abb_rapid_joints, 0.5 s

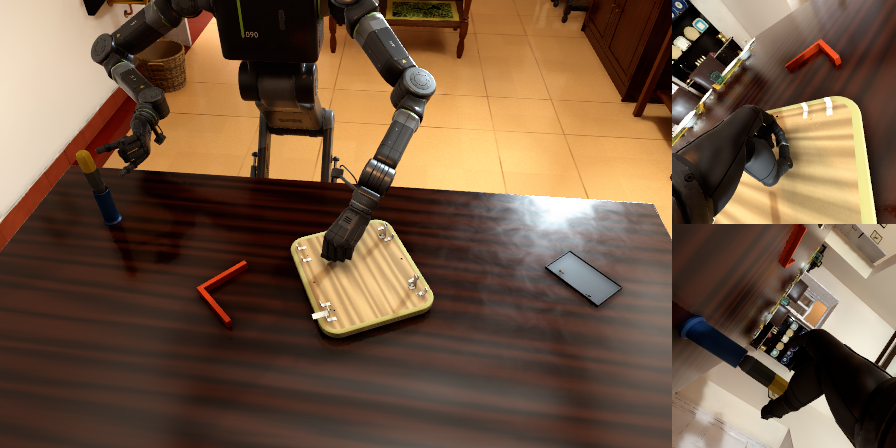R joints 2 59 -32 125 -35 -49 -2, 469 -336 170, 76 -64 -10, 63 77 -9, 71, tips 16 -12 123, 15 106 124, 6 43 74, -10 40 66, -21 39 60. L joints 56 39 -64 62 84 -37 -25, 624 253 34, 10 -8 -99, -83 55 -13, 0, tips 17 -39 106, 20 -52 108, 7 -44 66, -10 -42 59, -21 -41 54. Torso joints 307. Base. Camera 1467 351 943, -73 -8 -68, -11 99 -1
T_ROB_R: MoveAbsJ [2.3,59.5,-32.1,125.3,-35.4,-48.7,-1.9], vmax, fine, tool0;
T_ROB_R: g_MoveTo 71.3;
T_ROB_R: Set_thumb [15.6,-11.8,122.8];
T_ROB_R: Set_index [15.4,105.7,123.7];
T_ROB_R: Set_middle [5.7,43.2,74.0];
T_ROB_R: Set_ring [-10.0,39.8,66.2];
T_ROB_R: Set_little [-21.4,39.3,59.6];
T_ROB_L: MoveAbsJ [56.2,39.1,-64.1,61.5,84.1,-36.9,-25.4], vmax, fine, tool0;
T_ROB_L: g_MoveTo 0.0;
T_ROB_L: Set_thumb [17.4,-39.1,106.0];
T_ROB_L: Set_index [19.6,-51.7,107.8];
T_ROB_L: Set_middle [6.8,-43.9,66.2];
T_ROB_L: Set_ring [-9.8,-41.9,59.1];
T_ROB_L: Set_little [-21.4,-40.6,53.7];
Set_torso [307.1];
Set_base [0.0,0.0,0.0];

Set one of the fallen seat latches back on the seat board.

T_ROB_R: MoveAbsJ [2.5,59.6,-32.2,125.3,-35.2,-48.8,-2.2], vmax, fine, tool0;
T_ROB_R: g_MoveTo 71.7;
T_ROB_R: Set_thumb [15.6,-11.9,122.7];
T_ROB_R: Set_index [15.7,105.7,123.5];
T_ROB_R: Set_middle [5.7,43.2,73.9];
T_ROB_R: Set_ring [-9.9,39.7,66.7];
T_ROB_R: Set_little [-21.0,39.2,59.2];
T_ROB_L: MoveAbsJ [55.5,38.4,-63.9,60.4,84.3,-36.1,-26.5], vmax, fine, tool0;
T_ROB_L: Set_thumb [17.6,-41.8,105.0];
T_ROB_L: Set_index [20.0,-48.8,106.1];
T_ROB_L: Set_middle [6.8,-43.9,66.1];
T_ROB_L: Set_ring [-9.9,-41.4,59.2];
T_ROB_L: Set_little [-20.4,-40.3,54.2];
Set_base [0.1,0.0,0.0];
